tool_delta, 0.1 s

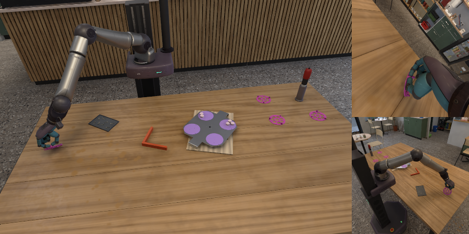R -640 819 830, -1 100 2, -91 0 -41, 0, tips 18 36 106, 19 55 108, 7 44 66, -10 41 59, -22 41 54. Base. Camera 877, -3 62 78, 100 4 0

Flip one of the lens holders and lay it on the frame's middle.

R496499490501524500500t500503499i500497498m500500500r500500500l501499501 B500500500
